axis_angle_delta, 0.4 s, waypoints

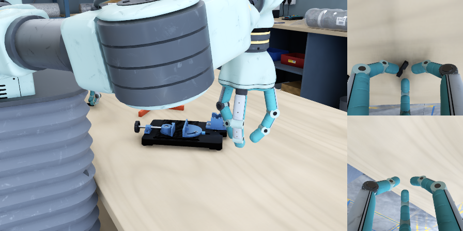R 406 -404 200, 0 0 -100, 17 -98 0, 25, tips 0 -21 147, 18 10 146, -18 10 146. L 345 490 11, 0 0 -100, 45 -89 0, 28, tips 0 22 133, 19 -11 133, -19 -11 133. Base. Camera 47 -841 438, 43 84 -34, 89 -46 -1

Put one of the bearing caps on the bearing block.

right position: 0.0 0.0 -0.1; rotation: 0.92 -0.37 -0.16 0.1; index: 0.0 0.0 0.0; middle: 0.0 0.1 0.0
left position: -0.4 -0.5 -0.4; rotation: -0.18 -0.94 0.28 0.1; gripper: 2.9; thumb: 0.0 0.0 0.0; index: -0.1 0.0 0.0; middle: 0.0 0.0 0.0
base: 0.0 0.0 0.0
